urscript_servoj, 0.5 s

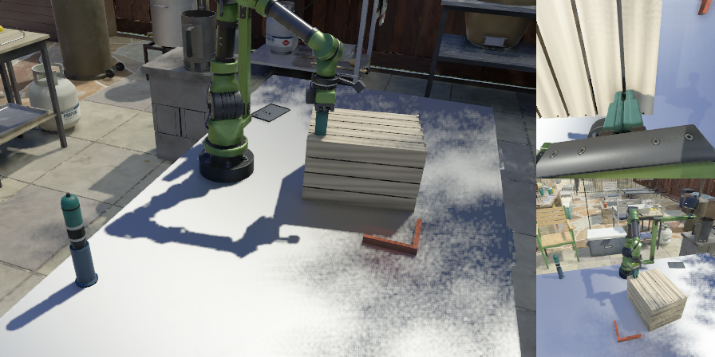R joints 50 -7 42 121 -16 76 129, 291 -28 202, 0 0 -100, 33 -95 0, 5. Camera 542 -1176 745, -28 81 -51, 94 34 3
servoj([0.8764, -0.1221, 0.7284, 2.1037, -0.2835, 1.3307, 2.2430])
rq_move(241)

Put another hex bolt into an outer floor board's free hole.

servoj([0.8745, -0.1442, 0.7146, 2.0734, -0.2922, 1.3890, 2.2082])
rq_move(255)
